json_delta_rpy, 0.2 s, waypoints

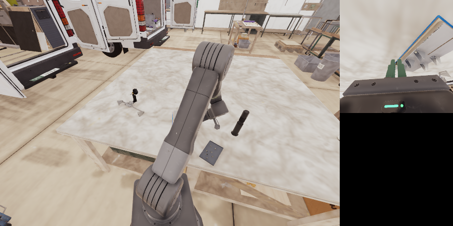R 517 -314 76, 50 18 -85, -34 94 0, 6. Base. Camera -87 -13 735, 73 -10 -68, -13 -99 0

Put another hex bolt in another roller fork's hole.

{"arm": {"position": {"x": 14.4, "y": 8.1, "z": -1.6}, "rotation": {"roll": 2.2, "pitch": -5.2, "yaw": 16.4}}, "base": {"forward": 0.1, "left": 0.2, "turn_left": 0.0}}
